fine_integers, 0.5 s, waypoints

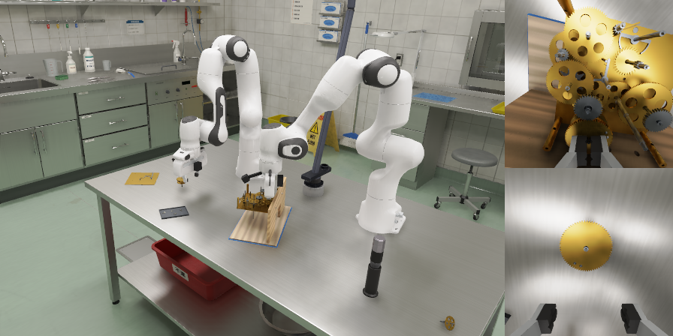R 394 -421 68, 0 0 -100, -98 -18 0, 66. L 393 52 143, 0 0 -100, -76 -65 0, 4. Camera 1508 967 858, -68 -62 -39, -68 73 3
39424,-42113,6759,-24083,20154,93,6577,39275,5224,14275,-28484,13214,58,379

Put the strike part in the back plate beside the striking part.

39412,-42125,6760,-24074,20141,105,6577,39283,5197,14276,-28500,13222,-2,1879
